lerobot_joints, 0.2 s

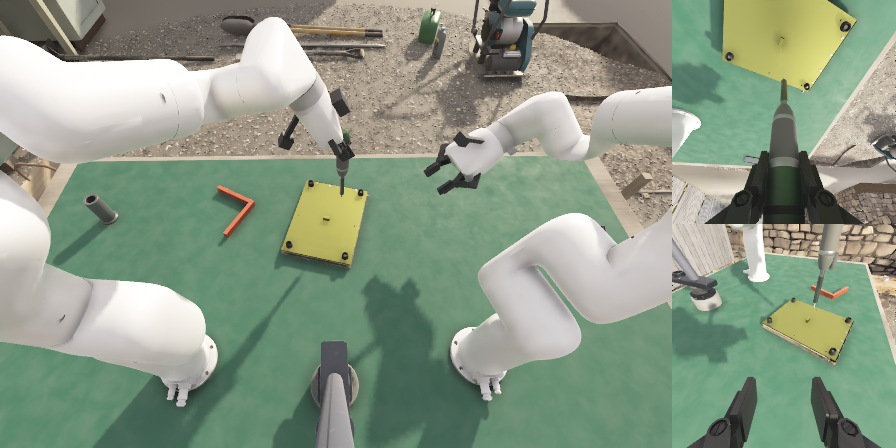R joints -72 30 62 120 24 78 -130, 451 -271 169, -30 80 -52, 93 36 0, 55. L joints 5 -7 30 120 30 50 118, 441 -24 293, 7 -45 -89, 99 15 0, 30. Camera -90 -1 795, 55 -1 -84, -2 -100 0
{"right_j1.pos": -72.1, "right_j2.pos": 30.2, "right_j3.pos": 61.8, "right_j4.pos": 120.2, "right_j5.pos": 24.2, "right_j6.pos": 77.8, "right_j7.pos": -129.6, "right_grip.pos": 62, "left_j1.pos": 5.3, "left_j2.pos": -6.6, "left_j3.pos": 29.9, "left_j4.pos": 119.6, "left_j5.pos": 29.6, "left_j6.pos": 50.3, "left_j7.pos": 117.8, "left_grip.pos": 33}

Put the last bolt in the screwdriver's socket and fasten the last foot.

{"right_j1.pos": -78.6, "right_j2.pos": 28.6, "right_j3.pos": 62.2, "right_j4.pos": 118.1, "right_j5.pos": 21.7, "right_j6.pos": 85.3, "right_j7.pos": -131.6, "right_grip.pos": 62, "left_j1.pos": 5.0, "left_j2.pos": -13.1, "left_j3.pos": 26.5, "left_j4.pos": 126.0, "left_j5.pos": 34.5, "left_j6.pos": 53.8, "left_j7.pos": 108.7, "left_grip.pos": 0}
